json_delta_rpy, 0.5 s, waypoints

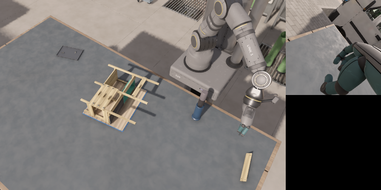R 369 358 266, 4 1 -100, 98 18 4, 16, tips 14 19 90, 14 60 91, 6 36 62. Base. Camera 987 325 1138, -48 -35 -81, -61 80 1

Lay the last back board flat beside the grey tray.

{"arm": {"position": {"x": -0.5, "y": -1.1, "z": 0.6}, "thumb": {"thumb_x": 0.0, "thumb_y": 0.4, "thumb_z": 0.0}, "index": {"index_x": -0.2, "index_y": -0.5, "index_z": -0.1}, "middle": {"middle_x": 0.0, "middle_y": 0.0, "middle_z": 0.1}}, "base": {"forward": 2.6, "left": 29.8, "turn_left": 0.0}}
